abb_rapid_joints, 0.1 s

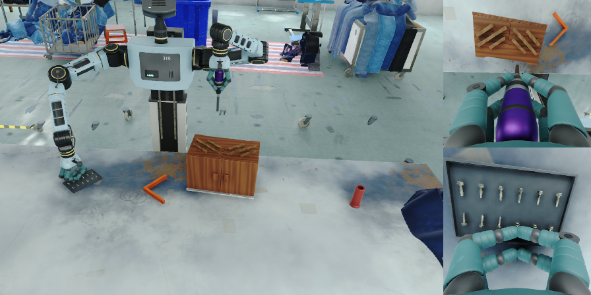R joints 73 56 -109 76 -88 50 -125, 494 -356 753, 7 9 -99, 82 -57 0, 0, tips 18 -5 108, 19 6 109, -19 7 108, -19 -7 108. L joints 127 62 -92 102 -65 115 -44, 404 292 1219, 0 0 -100, 0 -100 0, 10, tips 18 13 130, 19 -13 130, -19 -8 129, -19 7 130. Torso joints 719. Base. Camera 1777 289 1832, -83 2 -56, -1 100 5
T_ROB_R: MoveAbsJ [73.0,55.6,-109.4,76.0,-87.8,49.8,-125.1], vmax, fine, tool0;
T_ROB_R: g_MoveTo 0.0;
T_ROB_R: Set_thumb [18.4,-5.0,108.5];
T_ROB_R: Set_index [18.6,5.6,108.7];
T_ROB_R: Set_middle [-18.6,6.8,107.7];
T_ROB_R: Set_ring [-18.6,-6.7,107.7];
T_ROB_L: MoveAbsJ [126.6,61.9,-91.8,102.0,-65.4,115.3,-44.4], vmax, fine, tool0;
T_ROB_L: g_MoveTo 10.0;
T_ROB_L: Set_thumb [18.0,13.3,129.8];
T_ROB_L: Set_index [18.6,-12.9,130.2];
T_ROB_L: Set_middle [-18.6,-8.2,129.3];
T_ROB_L: Set_ring [-18.6,7.3,129.8];
Set_torso [719.0];
Set_base [0.0,0.0,0.0];

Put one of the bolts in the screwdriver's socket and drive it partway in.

T_ROB_R: MoveAbsJ [72.3,55.2,-109.4,75.3,-87.3,49.2,-125.7], vmax, fine, tool0;
T_ROB_R: g_MoveTo 0.1;
T_ROB_R: Set_thumb [18.4,-5.0,107.5];
T_ROB_R: Set_index [18.6,3.6,106.7];
T_ROB_R: Set_middle [-18.6,5.8,106.7];
T_ROB_R: Set_ring [-18.6,-5.7,106.7];
T_ROB_L: MoveAbsJ [126.7,61.6,-91.8,101.6,-65.4,115.5,-44.4], vmax, fine, tool0;
T_ROB_L: g_MoveTo 0.0;
T_ROB_L: Set_thumb [16.0,-12.7,114.9];
T_ROB_L: Set_index [22.6,27.1,97.2];
T_ROB_L: Set_middle [-13.6,21.7,109.2];
T_ROB_L: Set_ring [-13.6,-22.6,108.8];
